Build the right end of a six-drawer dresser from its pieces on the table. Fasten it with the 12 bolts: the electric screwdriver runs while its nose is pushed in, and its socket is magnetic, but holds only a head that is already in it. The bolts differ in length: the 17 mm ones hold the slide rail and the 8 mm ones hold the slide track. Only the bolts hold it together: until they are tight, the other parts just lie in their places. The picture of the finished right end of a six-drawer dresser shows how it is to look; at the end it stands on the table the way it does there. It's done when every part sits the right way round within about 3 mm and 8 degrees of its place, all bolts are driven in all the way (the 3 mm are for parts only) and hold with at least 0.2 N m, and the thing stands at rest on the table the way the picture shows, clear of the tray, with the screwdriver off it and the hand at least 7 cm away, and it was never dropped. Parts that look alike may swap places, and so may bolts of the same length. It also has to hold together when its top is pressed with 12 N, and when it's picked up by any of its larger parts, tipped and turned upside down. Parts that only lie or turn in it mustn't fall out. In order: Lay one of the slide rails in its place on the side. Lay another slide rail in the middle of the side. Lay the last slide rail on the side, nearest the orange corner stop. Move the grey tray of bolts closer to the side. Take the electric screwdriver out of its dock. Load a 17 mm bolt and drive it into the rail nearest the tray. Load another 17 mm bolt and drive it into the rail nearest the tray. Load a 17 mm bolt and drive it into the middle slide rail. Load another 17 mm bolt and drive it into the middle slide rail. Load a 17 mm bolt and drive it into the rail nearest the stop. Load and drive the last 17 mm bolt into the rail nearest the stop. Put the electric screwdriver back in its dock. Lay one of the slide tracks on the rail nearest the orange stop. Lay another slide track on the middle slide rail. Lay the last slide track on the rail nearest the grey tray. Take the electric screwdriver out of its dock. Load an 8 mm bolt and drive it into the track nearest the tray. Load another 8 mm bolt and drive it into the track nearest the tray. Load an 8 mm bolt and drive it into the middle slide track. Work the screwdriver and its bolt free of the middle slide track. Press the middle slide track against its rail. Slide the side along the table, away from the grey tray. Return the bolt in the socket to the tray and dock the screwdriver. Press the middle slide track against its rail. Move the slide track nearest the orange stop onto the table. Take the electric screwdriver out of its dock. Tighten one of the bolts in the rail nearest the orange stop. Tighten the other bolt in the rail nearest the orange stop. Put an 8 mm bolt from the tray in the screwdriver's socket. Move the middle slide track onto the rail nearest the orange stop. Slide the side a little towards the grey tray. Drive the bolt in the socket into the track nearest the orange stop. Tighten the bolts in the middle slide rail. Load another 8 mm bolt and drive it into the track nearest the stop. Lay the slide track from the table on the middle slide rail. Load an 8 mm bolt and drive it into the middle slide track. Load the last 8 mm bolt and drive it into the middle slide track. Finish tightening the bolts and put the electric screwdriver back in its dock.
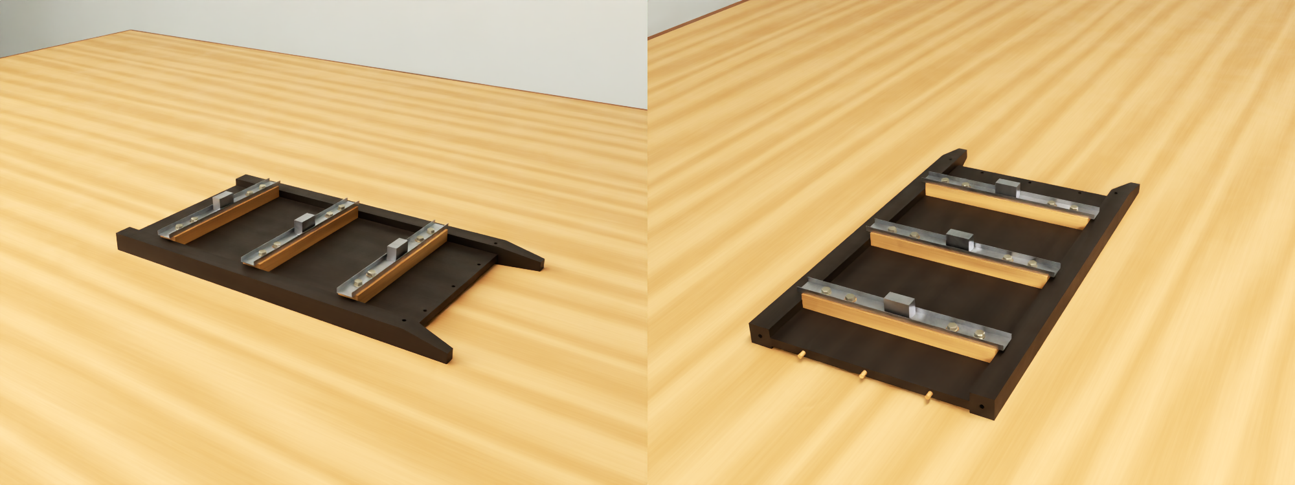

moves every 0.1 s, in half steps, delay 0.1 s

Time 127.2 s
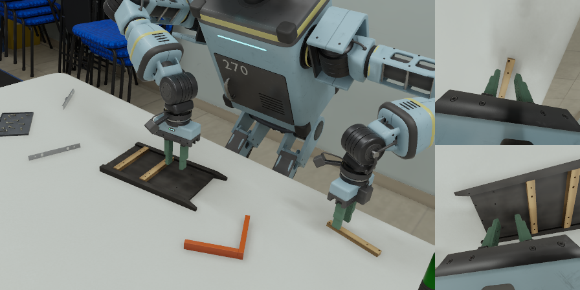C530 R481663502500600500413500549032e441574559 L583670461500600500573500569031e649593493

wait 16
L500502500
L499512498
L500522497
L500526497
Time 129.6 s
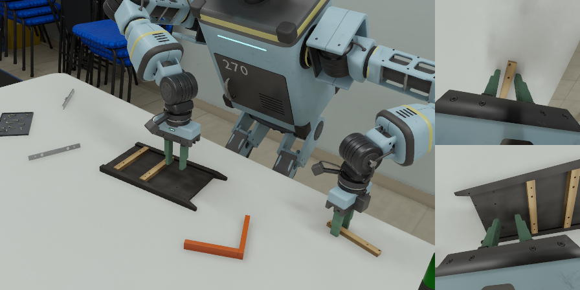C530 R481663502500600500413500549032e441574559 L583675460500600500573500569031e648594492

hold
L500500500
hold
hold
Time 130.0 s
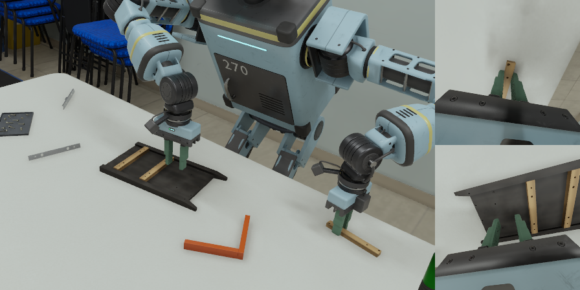C530 R481662502500600500413500549032e441574559 L583675460500600500573500569015e648594492

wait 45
R500500500499502498505 L500498500
R498498504495514494500 L503482500
R495494506493532488500 L500460500
R491488512490550480497 L486438505504494505500
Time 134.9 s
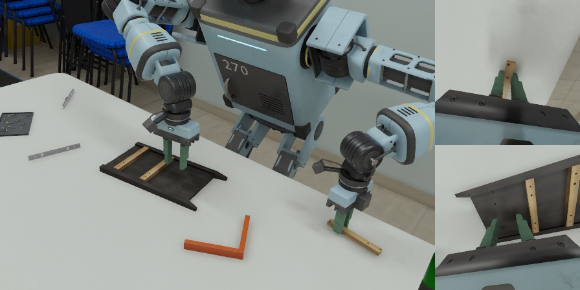C530 R481662502503600497417504555037e440573560 L583673460500600500573500569015e649594492

R487486515488564471500 L467430513509486511500
R483486518488572464500e442488559 L438444525518474517500
R485486519492572460500 L414466536525464523500
R486484518497572457500 L402478540532458526500
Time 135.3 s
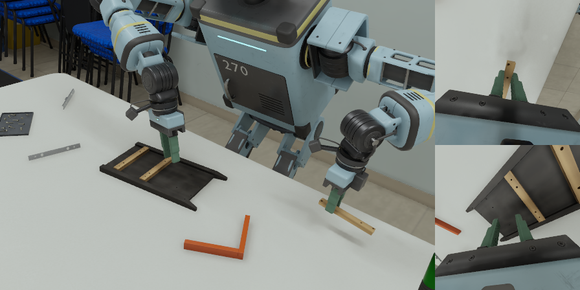C530 R478660506520596483455524586034e430571569 L573660464490599508562499578015e649593492

R485482519500572454500 L402478537534456524500
R484482522504568452500 L400482537537458522500e468518469
R485480519505566448500 L397484536539460521500
R483482518509564446500 L396482535540462520500
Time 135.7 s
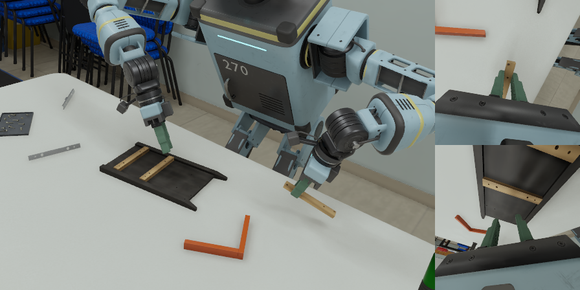C530 R475655510539586468513529595034e418572584 L552656472468591527536486592015e643598486

R483486521515560443500 L398482538543464517500
R482480519518556441500 L400476537545464516500e461524472
R483482521518552438500 L401476538547466515500
R481482522521550436500 L400476537548468514500
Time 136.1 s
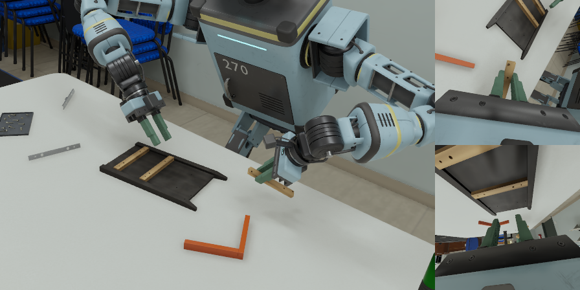C530 R471652514556570455561502580034e409580599 L530652480449575542514458590015e633604479

R481478522523546435500 L398478535550472512500
R480480523526542432500 L400480534553474510500
R477480523529538430500e493560566 L403482534554476509500e441542482
R477478523531532428500 L404480536554478509500
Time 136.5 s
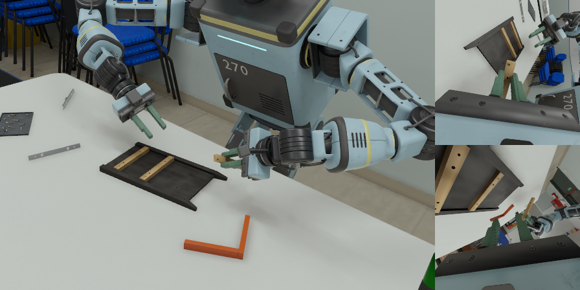C530 R467647519568548445573455551034e404594616 L508647488434551554501428569015e622612474

R481478525531528428500 L404478533556482507500
R485480524532524427500 L404478533558486506500
R492480516534518426500 L404478536556488505500e424554500
R510480497534512429500 L409480539551490504500
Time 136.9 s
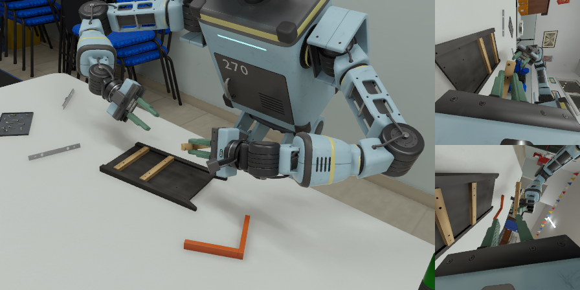C530 R463642524576523439544413522034e404605628 L488642496425523562498406533015e607623472

R528482481532508433500 L419486542546494505500e430576524
R539488472524506449500 L439492539535498503500e444578533
R537496472516502468500 L459496532524498502500
R524498482506500485500 L479496519511498501500
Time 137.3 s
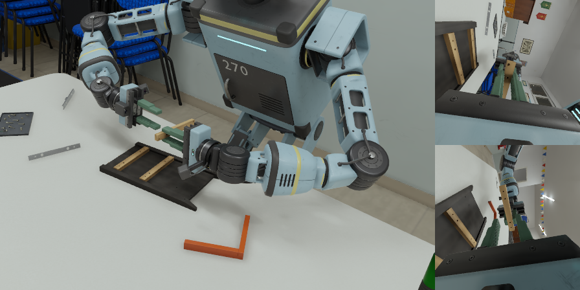C530 R469639520578502437504400501034e406614626 L472639504422502563499400503015e592637476

hold
hold
R501500502500500500500
hold
hold
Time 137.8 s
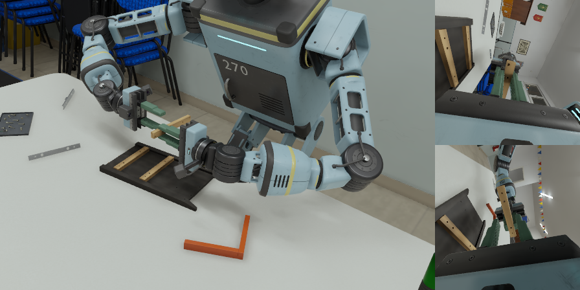C530 R471639518578500437500400499034e407616623 L470639506422500562500400500015e590640477

hold
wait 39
R507500492
R517500479498502501500
R522502476
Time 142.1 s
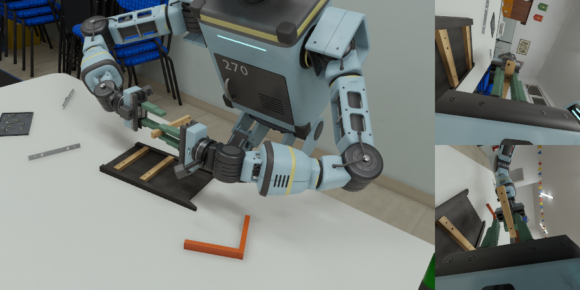C530 R472639517578500437500400499034e407616623 L470639506422500563500400500015e590640477

R520502480
R517500482
R516500485
R513500490
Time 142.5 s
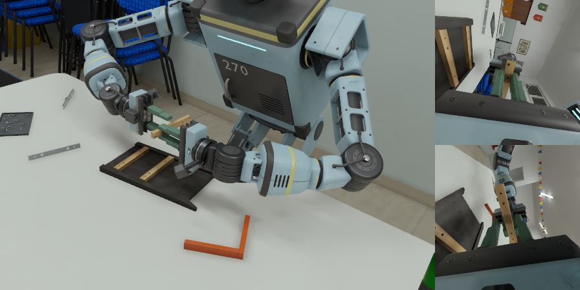C530 R476639513578500437500400500034e408619618 L470639506422500563500400500015e590640477

hold
hold
R500500500500500500466
hold
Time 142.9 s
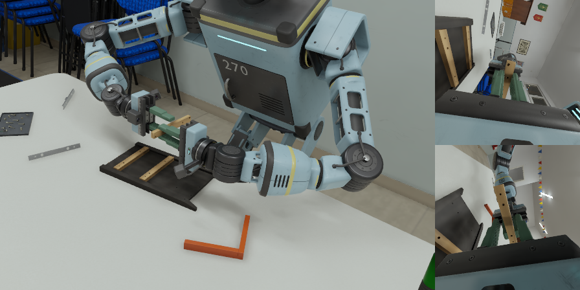C530 R477639512577500437500400500034e408619616 L470639506422500563500400500015e590640477

hold
hold
hold
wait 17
L500498500500500500516
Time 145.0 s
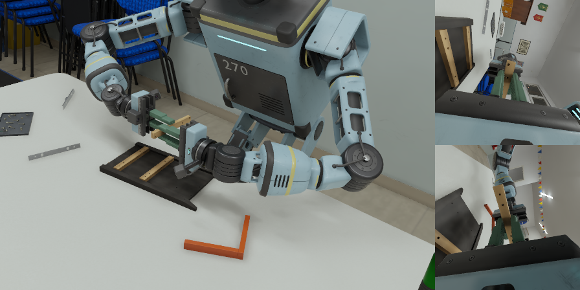C530 R477639512577500437500400500015e408619616 L470639506422501563500400500015e590640477

hold
hold
hold
L502502499
L510502493
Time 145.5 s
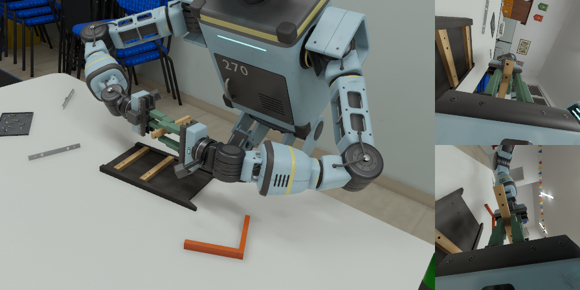C530 R477639512577500437500400500015e408619616 L470639506422501563500400500031e590640477

L520500487
L523500485
L520500487
L511500491
